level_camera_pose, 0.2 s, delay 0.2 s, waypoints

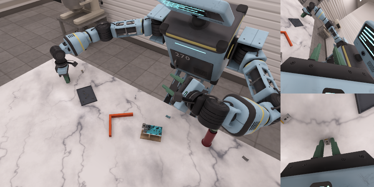R -475 784 896, 0 100 1, 18 0 -98, 23. L 114 443 499, -49 17 86, 56 -69 46, 40. Base. Camera 798, 1 71 70, 100 -1 0
R381696474500600501518500402023 L529611375451517586556431546040 B500500500

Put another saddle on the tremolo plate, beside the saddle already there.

R381696474500600501519501402000 L529611375452518586555431546040
